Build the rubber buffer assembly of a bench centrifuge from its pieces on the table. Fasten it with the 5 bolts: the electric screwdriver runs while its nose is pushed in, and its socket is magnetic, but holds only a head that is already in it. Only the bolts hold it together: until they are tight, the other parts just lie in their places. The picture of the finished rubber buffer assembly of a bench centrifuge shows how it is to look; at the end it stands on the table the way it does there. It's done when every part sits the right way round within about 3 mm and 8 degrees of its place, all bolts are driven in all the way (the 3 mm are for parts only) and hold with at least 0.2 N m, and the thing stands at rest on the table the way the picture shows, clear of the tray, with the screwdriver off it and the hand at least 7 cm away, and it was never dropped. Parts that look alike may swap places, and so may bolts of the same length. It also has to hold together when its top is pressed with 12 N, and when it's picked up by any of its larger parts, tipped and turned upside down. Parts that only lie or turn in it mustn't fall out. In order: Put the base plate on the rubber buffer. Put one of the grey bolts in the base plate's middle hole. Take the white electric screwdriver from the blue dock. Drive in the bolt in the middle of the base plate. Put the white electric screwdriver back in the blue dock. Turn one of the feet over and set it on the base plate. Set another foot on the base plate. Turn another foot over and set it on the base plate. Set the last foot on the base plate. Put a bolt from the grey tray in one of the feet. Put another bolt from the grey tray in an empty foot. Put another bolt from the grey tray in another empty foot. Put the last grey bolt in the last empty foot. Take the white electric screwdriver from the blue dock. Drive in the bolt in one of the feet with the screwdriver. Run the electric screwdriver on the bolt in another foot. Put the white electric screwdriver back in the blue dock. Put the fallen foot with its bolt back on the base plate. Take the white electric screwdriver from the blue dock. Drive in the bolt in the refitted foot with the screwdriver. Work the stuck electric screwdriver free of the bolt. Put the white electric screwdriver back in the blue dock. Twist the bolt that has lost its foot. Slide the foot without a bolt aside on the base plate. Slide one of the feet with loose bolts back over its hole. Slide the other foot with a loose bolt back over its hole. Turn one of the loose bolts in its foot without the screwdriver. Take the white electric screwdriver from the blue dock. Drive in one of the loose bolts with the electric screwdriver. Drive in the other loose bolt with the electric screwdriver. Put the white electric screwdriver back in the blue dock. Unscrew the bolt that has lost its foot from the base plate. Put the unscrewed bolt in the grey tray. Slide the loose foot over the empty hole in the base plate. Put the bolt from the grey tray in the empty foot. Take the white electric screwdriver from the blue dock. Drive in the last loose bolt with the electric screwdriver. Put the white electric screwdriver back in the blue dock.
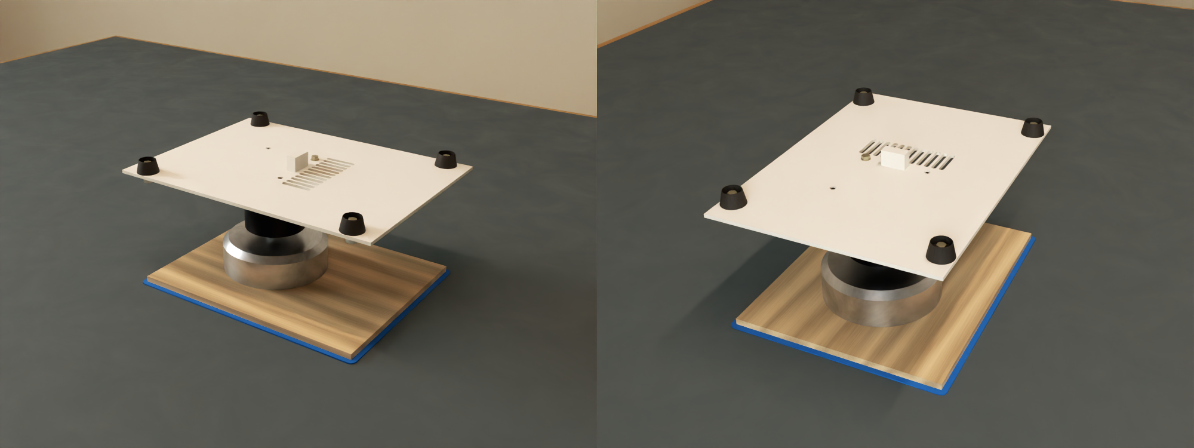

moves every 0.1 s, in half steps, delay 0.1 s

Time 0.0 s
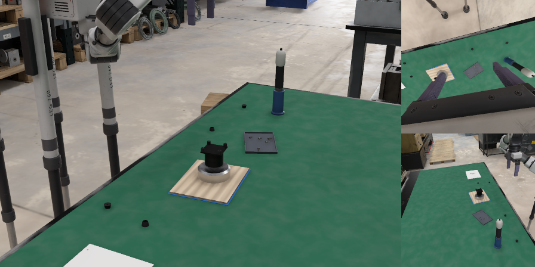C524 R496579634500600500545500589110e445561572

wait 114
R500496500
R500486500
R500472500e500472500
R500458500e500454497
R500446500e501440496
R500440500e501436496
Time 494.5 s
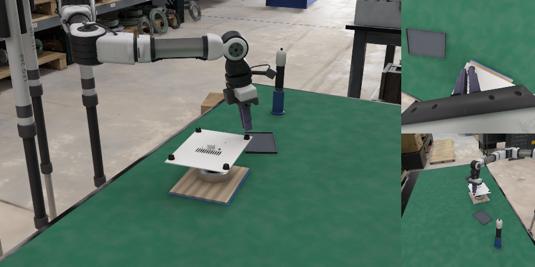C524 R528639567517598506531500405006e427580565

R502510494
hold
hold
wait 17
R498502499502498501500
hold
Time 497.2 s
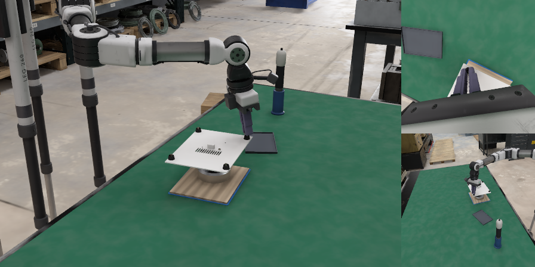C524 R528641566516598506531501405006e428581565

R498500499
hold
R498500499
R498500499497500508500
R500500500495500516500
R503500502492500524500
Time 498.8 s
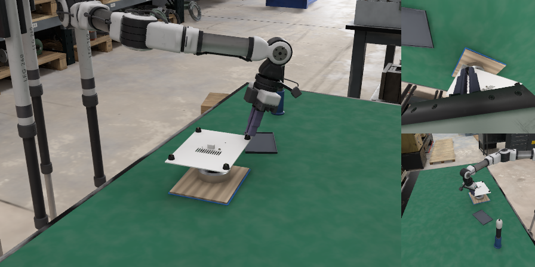C524 R529642566471595491531501405006e457575580

R500500497500500500500
hold
hold
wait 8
R500502500
R500504500
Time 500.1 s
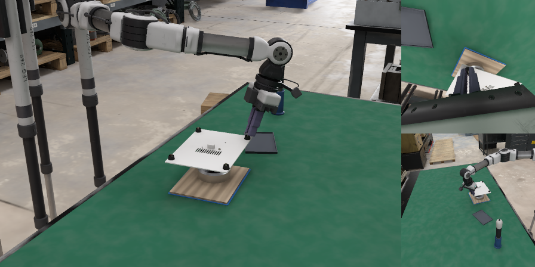C524 R529642566471595491531501405006e457575580

R500504503500500500514
R500502503500500500509
hold
hold
hold
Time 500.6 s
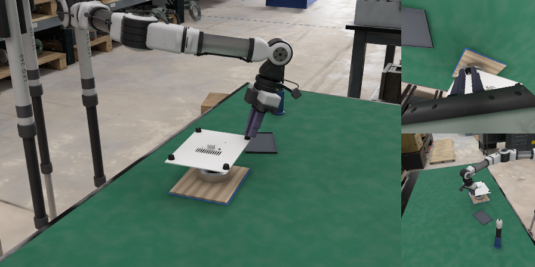C524 R529643566471595491531501405015e457575580

hold
hold
hold
hold
hold
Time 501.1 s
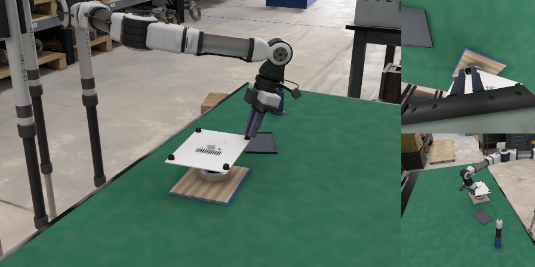C524 R529643566471595491531501405015e457575580

hold
hold
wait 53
R501498498
R501496498
R500490500
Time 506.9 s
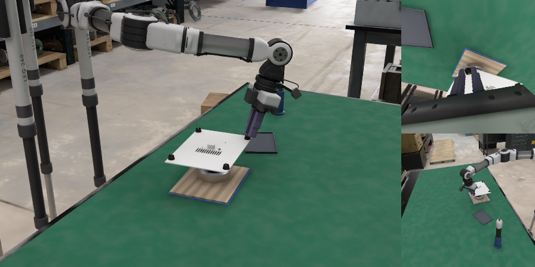C524 R529643566471595491531501405015e457575580

R500484503
R502470507500498500500
R505458514501494498500
R508440526502486497500
R511428538502480497507
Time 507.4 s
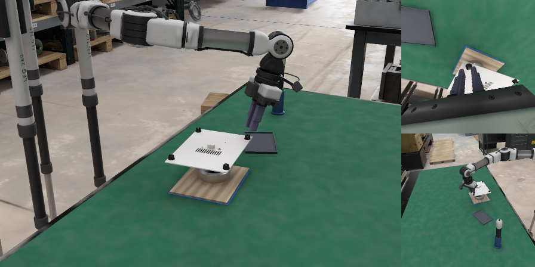C524 R530636568472595491534501406015e456571580

R515418554502474494500
R519418567502470494512
R526424582505466494500
R533432593505464494504
R535442599505464494500e523452530
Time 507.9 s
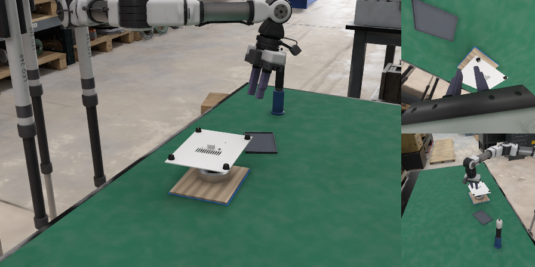C524 R535616584480597487556501417031e457560582

R537448603505464494504e528448536
R537458603506464495500
R539466605509464494505
R538476609509464494500
R537478611508462493504
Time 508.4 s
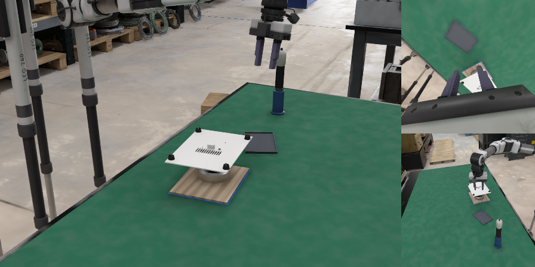C524 R544605610489599487579501439040e465552591

R533482613506462495500
R530484610508464496505
R530488613508464496500
R533492615510464497504
R538496616510464497500
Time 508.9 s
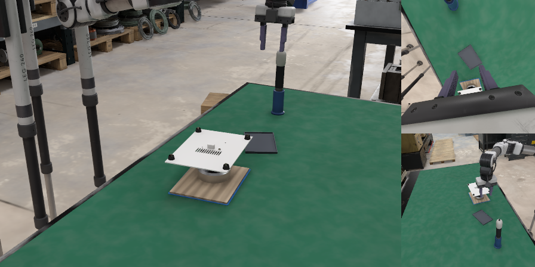C524 R552601638496600491594500467053e475552604

R541500611508464499500
R541508609507464498500
R535512607508466499507
R528514596507472498500
R521512578506480499500
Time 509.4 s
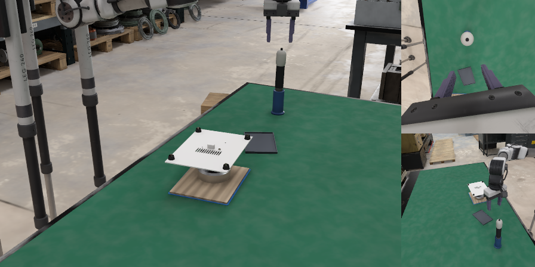C524 R561602666499600498600501497060e485555624

R515512554503488500500
R510508533503492500500
R506504515
hold
hold
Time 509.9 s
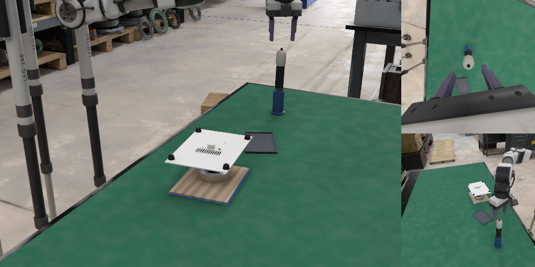C524 R564604676499600500600501506060e487557631

hold
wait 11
R498510499
R498524499500500500492
R500544497
R502560497
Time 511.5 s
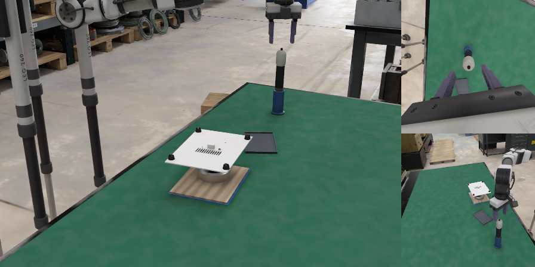C524 R564609676500600500600500506060e487559629

R501572496
R502572497
R501560498
R500544500
R499526502
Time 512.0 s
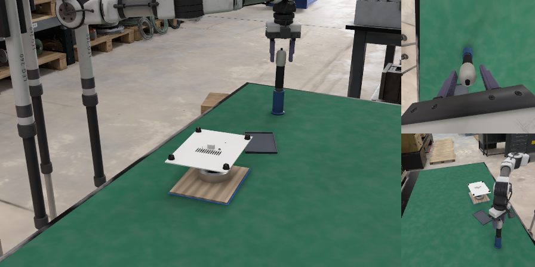C524 R564624676499600500600501506052e487566628

hold
hold
R499498502500500500460
R500498500500500500460
R500500500500500500460
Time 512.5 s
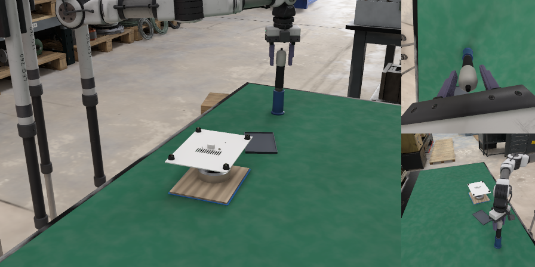C524 R564625676499600500600501506043e487567628

R500500500500500500460
R500500500500500500490
R502500501500500500490
R502500501500500500490
hold
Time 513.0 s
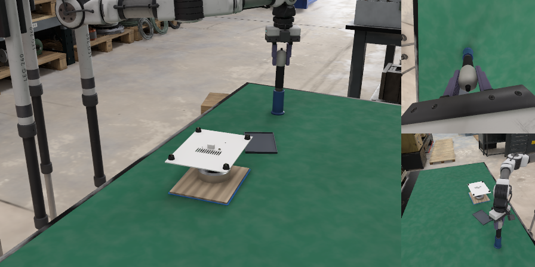C524 R564625676499600500600501506034e488567628

hold
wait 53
R500490500
R500474500
R502450501
R502426501
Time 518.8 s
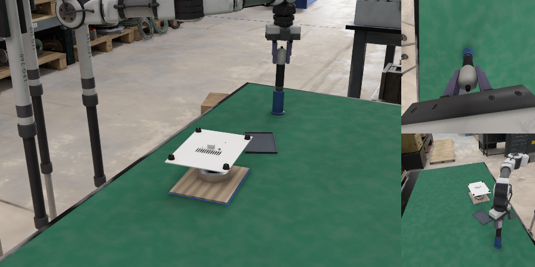C524 R564621676499600500600501506034e487565628

R500406500
R498392499
R490394493
R483404482
R471426463
